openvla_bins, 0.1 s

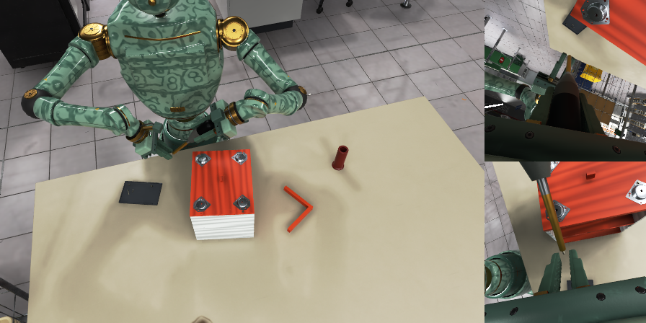R -246 -27 1217, 54 45 71, 7 82 -57, 14. L -140 -88 1139, -86 39 32, 25 88 -40, 36. Base. Camera 1219, -2 -58 -82

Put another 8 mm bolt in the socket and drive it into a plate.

121 128 127 126 126 127 34 129 127 127 128 128 128 61 128 128 128
